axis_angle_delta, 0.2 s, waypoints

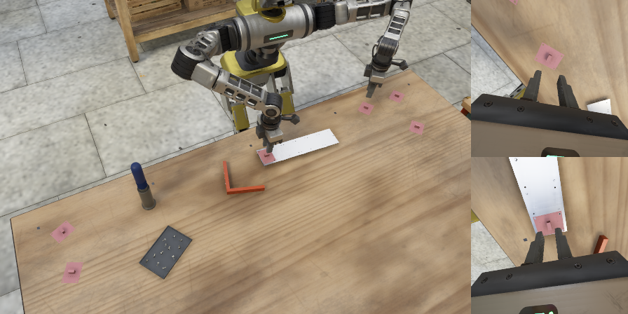R 425 -164 828, 0 0 -100, 100 1 0, 22. L 331 312 856, -1 0 -100, 80 -60 -1, 31. Base. Camera 1164 -569 1876, -56 21 -80, 35 94 0

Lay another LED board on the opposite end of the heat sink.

right position: 0.0 0.0 0.0; rotation: -0.95 0.15 0.26 0.1
left position: 0.1 0.8 -2.2; rotation: -0.02 -0.04 -1.00 12.0; gripper: 2.4
base: 0.0 0.0 0.0
